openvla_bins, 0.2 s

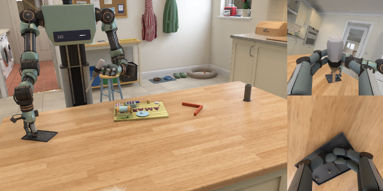R -562 209 1295, 4 94 33, -68 -22 70, 0, tips 0 -6 128, 12 5 130, -12 4 130. L -240 -145 1369, -65 5 -76, -69 -45 56, 27, tips 0 22 144, 12 -23 146, -12 -23 146. Base. Camera 617, -4 -94 -34

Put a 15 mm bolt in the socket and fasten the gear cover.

128 125 127 128 128 128 0 128 128 128 128 128 128 128 128 128 128 128 128 128 128 128 25 128 128 128 128 128 128 128 128 128 128 128 128
